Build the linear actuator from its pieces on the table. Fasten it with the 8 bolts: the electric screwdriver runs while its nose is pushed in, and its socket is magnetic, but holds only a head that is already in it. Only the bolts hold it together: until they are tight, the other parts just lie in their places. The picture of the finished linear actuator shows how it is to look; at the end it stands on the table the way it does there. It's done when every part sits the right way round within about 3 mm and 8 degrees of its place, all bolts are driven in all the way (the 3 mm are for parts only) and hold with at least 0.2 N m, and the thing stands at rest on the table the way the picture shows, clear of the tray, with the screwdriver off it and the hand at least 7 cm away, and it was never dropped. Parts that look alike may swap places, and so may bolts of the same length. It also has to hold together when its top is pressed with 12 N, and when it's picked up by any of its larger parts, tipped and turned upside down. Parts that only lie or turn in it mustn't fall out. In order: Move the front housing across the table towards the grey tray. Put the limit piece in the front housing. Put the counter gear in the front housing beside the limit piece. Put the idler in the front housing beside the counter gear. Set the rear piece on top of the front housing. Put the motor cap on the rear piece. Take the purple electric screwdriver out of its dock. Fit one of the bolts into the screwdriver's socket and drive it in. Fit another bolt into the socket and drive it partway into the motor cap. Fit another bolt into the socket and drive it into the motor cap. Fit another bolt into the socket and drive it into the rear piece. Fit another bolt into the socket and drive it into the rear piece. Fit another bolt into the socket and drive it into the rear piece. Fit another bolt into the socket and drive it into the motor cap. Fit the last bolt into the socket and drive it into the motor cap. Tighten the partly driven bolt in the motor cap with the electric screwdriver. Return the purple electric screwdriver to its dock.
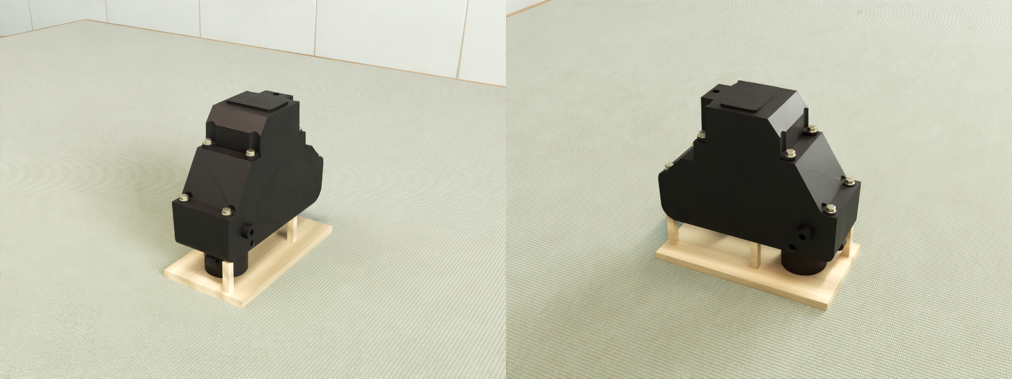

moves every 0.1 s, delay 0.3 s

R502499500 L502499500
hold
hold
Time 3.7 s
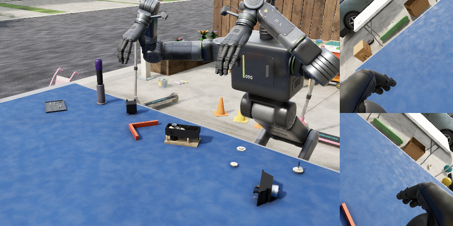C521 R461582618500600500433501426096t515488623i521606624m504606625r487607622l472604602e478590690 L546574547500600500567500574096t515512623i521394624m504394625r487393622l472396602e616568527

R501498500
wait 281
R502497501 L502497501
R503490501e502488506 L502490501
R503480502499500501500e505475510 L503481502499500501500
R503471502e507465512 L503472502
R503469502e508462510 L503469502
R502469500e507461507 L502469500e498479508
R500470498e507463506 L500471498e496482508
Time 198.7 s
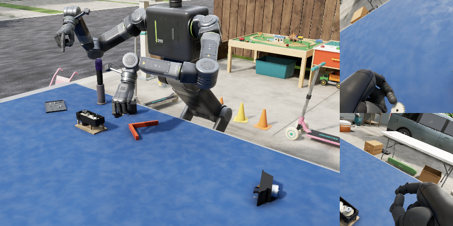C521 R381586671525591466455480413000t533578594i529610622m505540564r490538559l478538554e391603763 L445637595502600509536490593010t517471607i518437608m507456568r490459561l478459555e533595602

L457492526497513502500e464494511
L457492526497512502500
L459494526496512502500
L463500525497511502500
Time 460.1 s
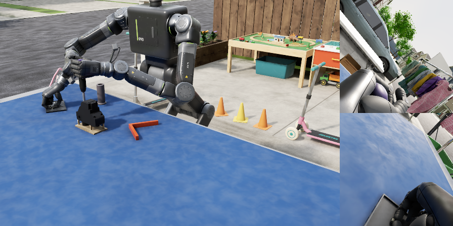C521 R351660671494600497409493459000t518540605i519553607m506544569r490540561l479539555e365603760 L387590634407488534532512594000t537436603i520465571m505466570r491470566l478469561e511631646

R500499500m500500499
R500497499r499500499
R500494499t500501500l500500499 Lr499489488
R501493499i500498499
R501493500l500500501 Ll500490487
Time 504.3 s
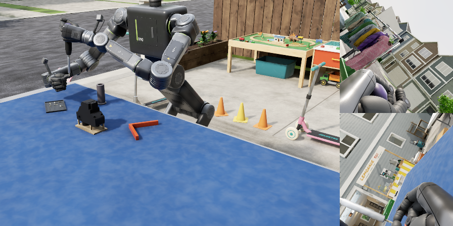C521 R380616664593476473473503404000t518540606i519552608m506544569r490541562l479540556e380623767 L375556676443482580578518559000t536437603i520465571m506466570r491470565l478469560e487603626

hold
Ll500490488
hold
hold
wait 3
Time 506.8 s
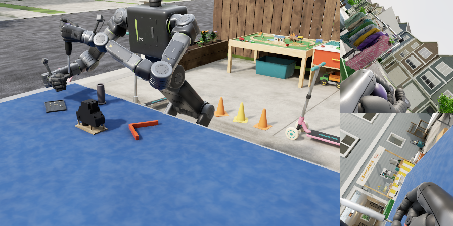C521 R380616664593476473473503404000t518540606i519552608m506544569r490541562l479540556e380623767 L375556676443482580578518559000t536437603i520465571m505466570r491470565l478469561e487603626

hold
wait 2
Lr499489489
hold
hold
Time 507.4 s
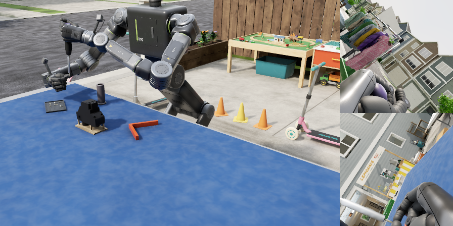C521 R380616664593476473473503404000t518540606i519552608m506544569r490541562l479540556e380623767 L375556676443482580578518559000t536437603i520465571m505466570r491470565l478469561e487603626

hold
hold
hold
hold
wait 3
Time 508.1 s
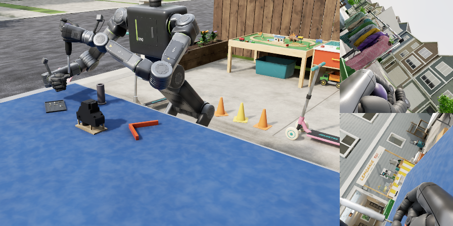C521 R380616664593476473473503404000t518540606i519552608m506544569r490541562l479540556e380623767 L375556676443482580578518559000t536437603i520465571m505466570r491470565l478469561e487603626

R501499501 L501497500
R498501502t499500500i500501500m500500502r500499501l500500501 L501494500
R494502502500500501500t500498500i500503500r500500502l500500502 L502491499
R492500496500499506500t500497500i499505500m500500502r500500502l501499503 L505491494500497500500
R493496488501497512500m500500502r500500502 L509493486500494500500e509503498
R498492481502496517500m500500502r500500502l500500502 L515499476500490499500
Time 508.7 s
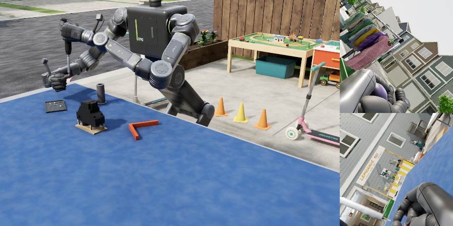C521 R379616664593476473473503404000t517540606i519553608m507543570r490541562l478540557e380623767 L375555676443482580578518559000t536437603i520465571m505466570r491470565l478469561e487602626

R503489477502496519500m500500502 L520502468500487499500
R506487475502495520500m500500502r500499501 L523506464500485498500i503490484
R506487475502495521500 L524505463500484498500e526518503
R506486475502495521500 L523505461500483498500
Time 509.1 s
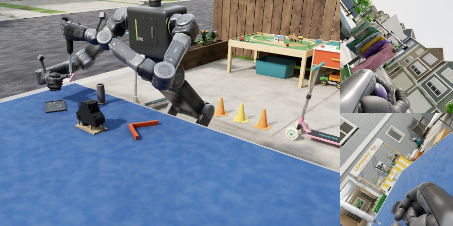C521 R376616659597492476476500403000t518538606i518557608m507543573r490541565l479539559e376619762 L378554669436482574572517567000t536437603i520465571m505466570r491470565l478469561e490604625

R506486474501496521500 L523505460500483499500i502490484e524514504
R506485474501496521500 L523506459500483499500
R507485475502496521500 L524506460501484498500
R508485475502495521500 L523506460501483498500
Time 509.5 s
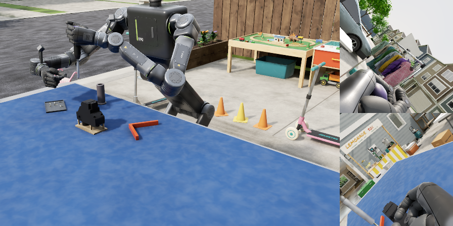C521 R378612649597520483484497401000t518537606i518557608m507543574r490540566l478539560e371611752 L386557653420483558556515581000t536437603i520465571m506466570r491470565l478469560e500611627

R508485475502495521500 L523504462501483498500e517509505
R507486475502495520500 L522505462500483498500
R507486475502496520500 L522505461500483498500
R507487475501496520500 L519507464501485498500l500490488e511507506
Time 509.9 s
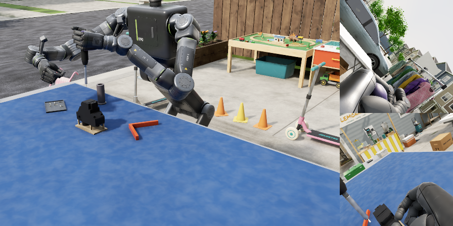C521 R380608639588547490491496400000t518537606i518557608m507543574r490540566l478539560e367601741 L394560635409485538536513592000t536437603i520465571m505466570r491470565l478469560e509617629

R507487476501496521500 L517507470501487499500
R508486477501495521500 L511511481500491499500e508507507
R508487479502496519500 L506516491500495499500
R506490484501497515500 L502514498
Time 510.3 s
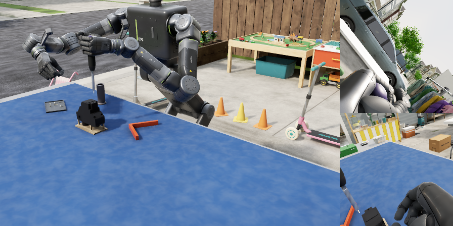C521 R382604629572569497498497400000t518537606i518557608m507543574r490540566l478539560e367590729 L402563619402487518516512598000t536437603i520465570m505466570r491470565l478469560e515620631

R504493490501498510500 L501509500
R502496496500499505500 L500503502
L500500502500499499500
R500499501
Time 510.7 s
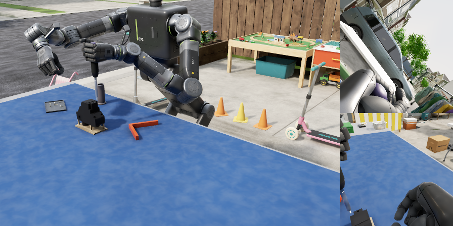C521 R384600621554584502504500400000t518537606i518557608m507543574r490540566l478539560e370579719 L404569615401487511510512599000t536437603i520465570m505466570r491470565l478469560e518623635

L500498502500500499500
Li501490484
L500499501
hold
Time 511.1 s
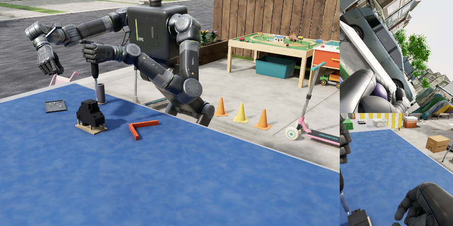C521 R384600620552585502505500400000t518537606i518557608m507543574r490540566l478539560e371578717 L404570615401487510509511599000t536437603i520465570m505466570r491470565l478469560e518624636

hold
hold
Lr498489489
hold
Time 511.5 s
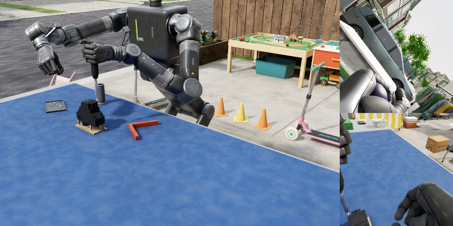C521 R384600620552585502505500400000t518537606i518557608m507543574r490540566l478539560e371578717 L404570615401487511509511599000t536437603i519465570m505466570r491470565l478469560e518624636

hold
hold
hold
Li502490484r499489489
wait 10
Ll501489488
hold
Li502490485
hold
Ll500490488
hold
hold
Ll499490488
hold
hold
hold
hold
hold
hold
hold
L502501501
L504504501e506501501
L503509501
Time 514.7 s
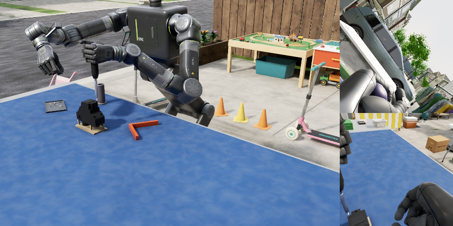C521 R384600620552585502505500400000t518537606i518557608m507543574r490540566l478539560e371578717 L404570615401487511509511599000t536437603i520465570m506466570r491470565l478469560e518624636

L501511501
L499510501e503504504
L498506501
hold
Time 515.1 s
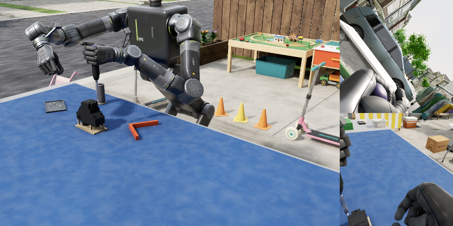C521 R384600620552585502505500400000t518537606i518557608m507543574r490540566l478539560e371578717 L405572615401487511509511599000t536437603i520465570m506466570r491470565l478469560e520625637

hold
hold
hold
hold
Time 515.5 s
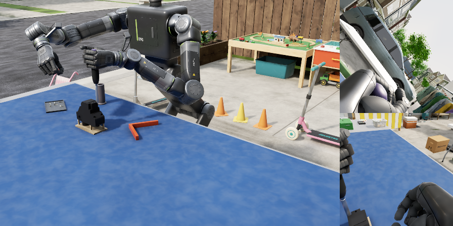C521 R384600620552585502505500400000t518537606i518557608m507543574r490540566l478539560e371578717 L404575615401487511509511599000t536437603i520465570m506466570r491470565l478469560e520627639

hold
hold
Ll499490489
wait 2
Li502490484
hold
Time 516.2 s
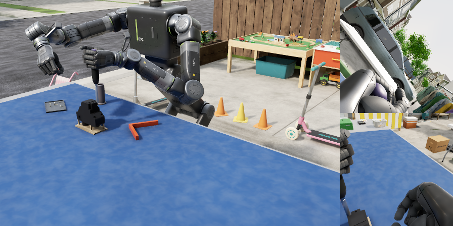C521 R384600620552585502505500400000t518537606i518557608m507543574r490540566l478539560e371578717 L405575615401487511509511599000t536437603i520465570m506466570r491470565l478469560e520627639

hold
hold
hold
hold
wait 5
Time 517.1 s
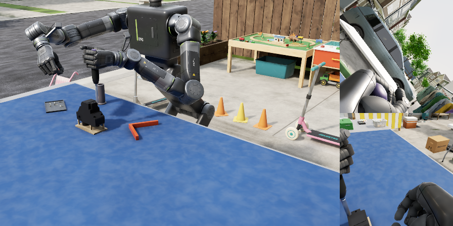C521 R384600620552585502505500400000t518537606i518557608m507543574r490540566l478539560e371578717 L405575615401487511509511599000t536437603i520465570m505466570r491470565l478469560e520627639

hold
Ll500490488
hold
hold
Lm499489491
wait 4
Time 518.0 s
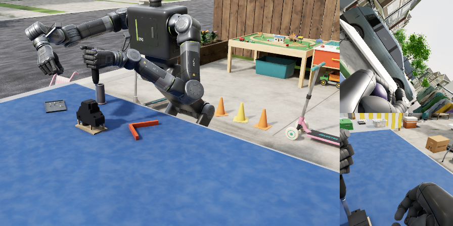C521 R384600620552585502505500400000t518537606i518557608m507543574r490540566l478539560e371578717 L405575615401487511509511599000t536437603i520465570m505466570r491470565l478469560e520627639

Lm500489491
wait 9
L500499501
hold
L500500501
L500500501l499490489
L501500501m500490491
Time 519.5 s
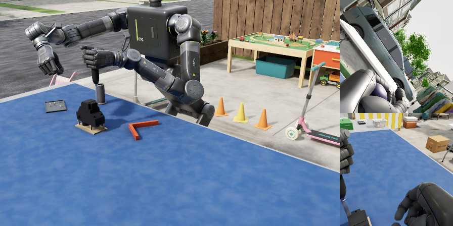C521 R384600620552585502505500400000t518537606i518557608m507543574r490540566l478539560e371578717 L404575615401487511509511599000t536437603i520465570m505466570r491470565l478469560e520627639

L501500501
hold
L501500501
L500500502
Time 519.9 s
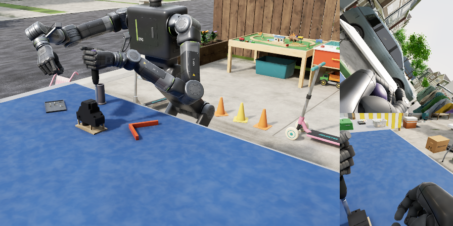C521 R384600620552585502505500400000t518537606i518557608m507543574r490540566l478539560e371578717 L404576614401487511509511599000t536437603i520465570m505466570r491470565l478469560e520627639

hold
L500499502
L500499501i502490485
L500500501
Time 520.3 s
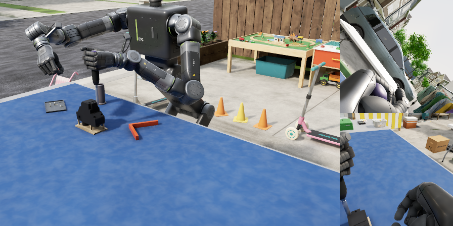C521 R384600620552585502505500400000t518537606i518557608m507543574r490540566l478539560e371578717 L405577614401487511509511599000t536437603i520465570m505466570r491470565l478469560e521627640

hold
hold
L501499501
L501500501l500490488
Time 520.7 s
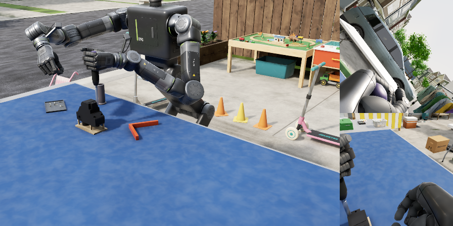C521 R384600620552585502505500400000t518537606i518557608m507543574r490540566l478539560e371578717 L404577614401487511509511599000t536437603i520465570m505466570r491470565l478469560e521628640

L500500501
hold
hold
hold
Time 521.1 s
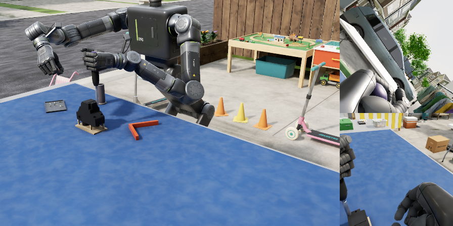C521 R384600620552585502505500400000t518537606i518557608m507543574r490540566l478539560e371578717 L404578614401487511509511599000t536437603i520465570m505466570r491470565l478469560e521628640

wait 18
Ll499490489
hold
hold
hold
hold
hold
hold
hold
hold
hold
Lm500489492
Ll500490488
hold
hold
hold
hold
Lm500490491
L501499501
L501501502
L500504502
L500506502
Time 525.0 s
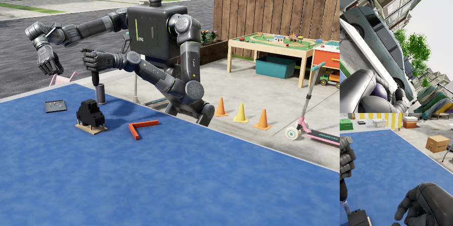C521 R384600620552585502505500400000t518537606i518557608m507543574r490540566l478539560e371578717 L404578614401487511509511599000t536437603i520465570m506466570r491470565l478469560e521628641

L500507501
L500508501i501490484
hold
L500506500r499489490
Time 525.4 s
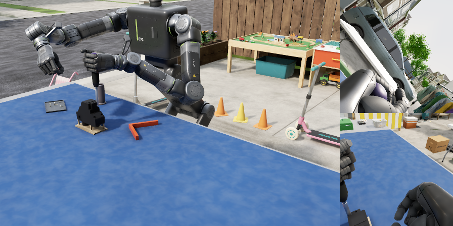C521 R384600620552585502505500400000t518537606i518557608m507543574r490540566l478539560e371578717 L404579615401487511509512599000t536437603i520465570m506466570r491470565l478469560e521629642

hold
hold
Lm499490491
hold
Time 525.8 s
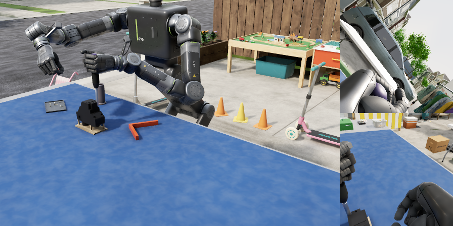C521 R384600620552585502505500400000t518537606i518557608m507543574r490540566l478539560e371578717 L404580615401488511510512599000t536437603i519465570m506466570r491470565l478469560e521629642

hold
hold
L501506500i502490484l499490489e486521532
hold
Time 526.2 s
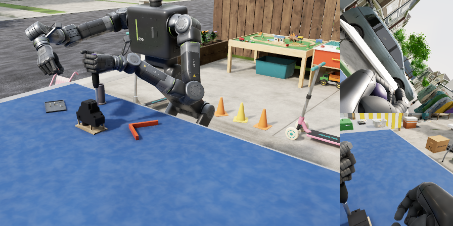C521 R384600620552585502505500400000t518537606i518557608m507543574r490540566l478539560e371578717 L404580615401488511510512599000t536437603i519465570m505466570r491469565l478469560e521629642

L501506500
hold
L501507499
hold
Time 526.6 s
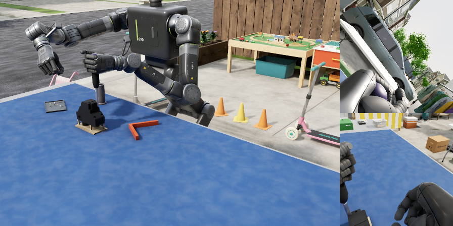C521 R384600620552585502505500400000t518537606i518557608m507543574r490540566l478539560e371578717 L404580615401488511510512599000t536437603i520465570m505466570r491469565l478469561e517633649

hold
Lr498489489
Ll500490488
hold
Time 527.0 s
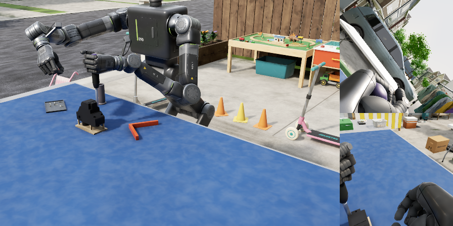C521 R384600620552585502505500400000t518537606i518557608m507543574r490540566l478539560e371578717 L404580615401488511510512599000t536437603i520465570m505466570r491469565l478469561e517634649

hold
Li502490485
L501499500r499489489
L502478501m500489492
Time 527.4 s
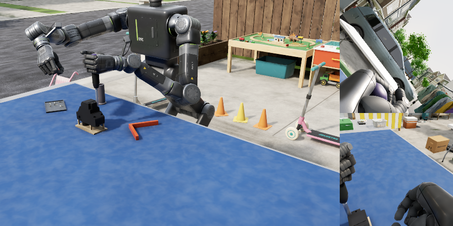C521 R384600620552585502505500400000t518537606i518557608m507543574r490540566l478539560e371578717 L404580615401488511509512599000t536437603i520465570m505466570r491469565l478469560e517634649

L504460502e491485477
L504458503
L502474502l499490488
L500489501
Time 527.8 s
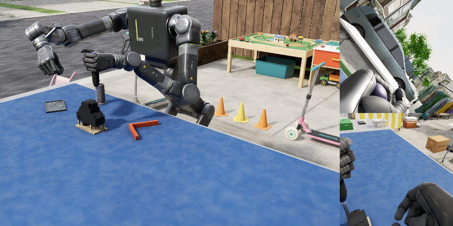C521 R384600620552585502505500400000t518537606i518557608m507543574r490540566l478539560e371578717 L404576615401488511509511599000t536437603i520464570m505466570r491469565l478469560e517633648

hold
L501498501
hold
Lm500490491
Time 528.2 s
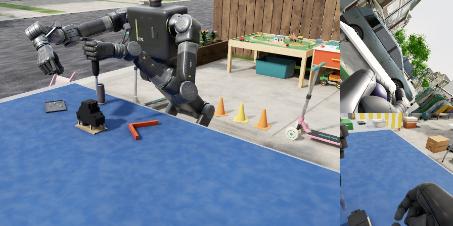C521 R384600620552585502505500400000t518537606i518557608m507543574r490540566l478539560e371578717 L405567615401487511509511599000t536437603i520464570m506466570r491469565l478469560e513629642

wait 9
Ll500490488
hold
hold
hold
hold
hold
Lm499489492
hold
hold
hold
hold
hold
hold
Lm500490491
hold
hold
hold
hold
hold
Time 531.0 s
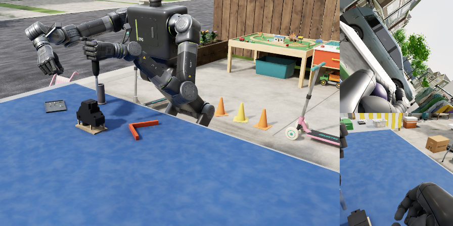C521 R384600620552585502505500400000t518537606i518557608m507543574r490540566l478539560e371578717 L405567615401487511509511599000t536437603i520464570m505466569r491470565l478469560e513629642

hold
hold
Ll499490489
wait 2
Rt500497500i500502500
R499500503500502500500i500503500
R498503506501505501500t500497501
R495506512503510502500
R493509517504514502500
R491511521505518503500e483503530
R491512523505519503500
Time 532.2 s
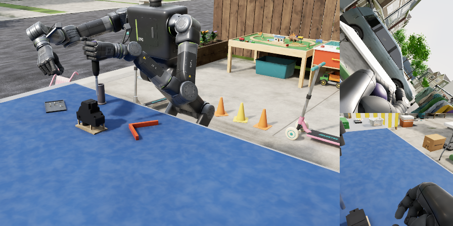C521 R384601621551586501500501400002t518534606i518560608m507543574r490540566l478539560e370578719 L405567615401487511509511599000t536437603i520464570m505466569r491470565l478469560e513629642

R490511523505520503500
R489512522505519503500 L500498501l500490488
R490512522506519503500
R491512522506519503500 Lm500489492
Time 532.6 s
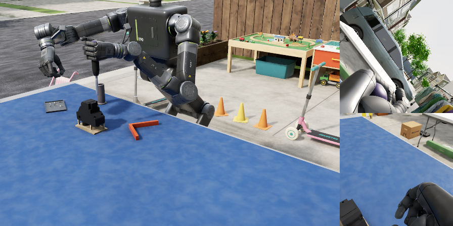C521 R380605629547588495476507403003t518534607i518560608m507543574r490540566l478539560e364580730 L405567615401487511509511599000t536437603i520464570m505466569r491470565l478469560e514629642

R491512522505520503500
R490511522505520504500
R491511523506520504500
R491511522506519503500
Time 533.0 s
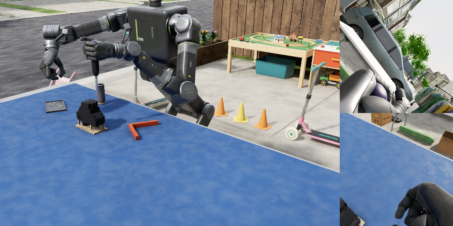C521 R375611637542590489451512414003t518534607i518560608m507543574r490540566l478539560e360580740 L405567615401487511509511599000t536437603i520464570m506466570r491470565l478469560e513628642

R491513521506519503500e497498510
R491513520505519503500
R492512519505519503500
R491513520506520503500
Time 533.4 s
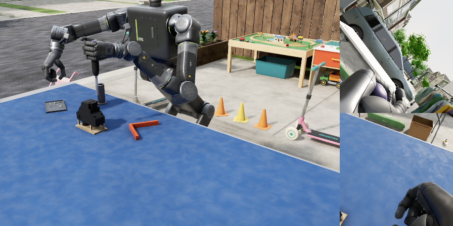C521 R371616646534593486429516432003t518534607i518560608m507543574r490540566l478539560e358581746 L405567615401487511509511599000t536437603i520464570m506466570r491470565l478469560e513628642

R491513520506520504500
R491513521506519504500 Lr498489490
R491511522506519503500
R491511523506519503500 Lm500490491
